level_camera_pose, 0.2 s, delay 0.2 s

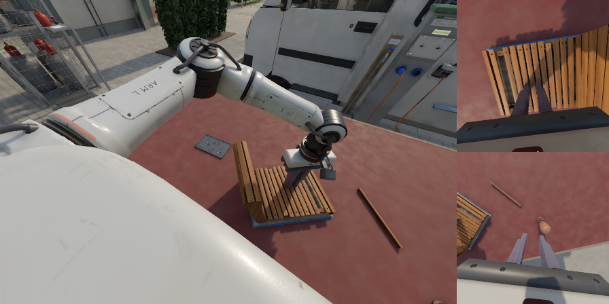R 485 279 -37, 0 100 0, 58 0 -82, 32. L 223 487 266, 0 100 1, -99 0 -11, 17. Base. Head 35 50. Camera 538, 0 77 64, 100 0 0
R621570241500600500558500418032 L556622316500600501401500489017 B500500500 E500500

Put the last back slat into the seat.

L555617319500600501401500489032
